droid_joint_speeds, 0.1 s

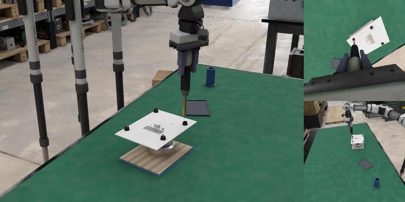R joints 70 100 -88 59 -81 100 21, 730 -410 287, -5 2 -100, -50 -86 1, 34. Torso joints 677. Base. Camera 1157 -1436 670, -43 81 -40, 88 47 -1

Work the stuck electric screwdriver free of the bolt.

[0.00, 0.00, 0.00, 0.00, 0.00, 0.00, 0.00, 1.00, 0.000, 0.000, 0.000, 0.00]
